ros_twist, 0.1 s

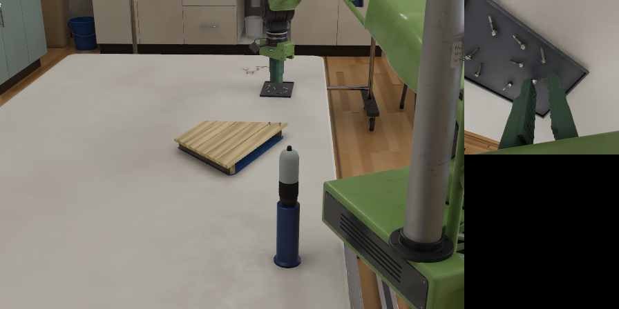R 1110 -99 773, 0 0 -100, 94 35 0, 16. Base. Camera -717 714 1381, 86 -31 -39, -35 -94 -2

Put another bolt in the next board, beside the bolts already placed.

twist: {linear: {x: 0.001, y: 0.002, z: -0.005}, angular: {x: 0.00, y: -0.01, z: 0.62}}
gripper: {position: 0.013}
cmd_vel: {linear: {x: 0.000, y: 0.000}, angular: {z: 0.00}}
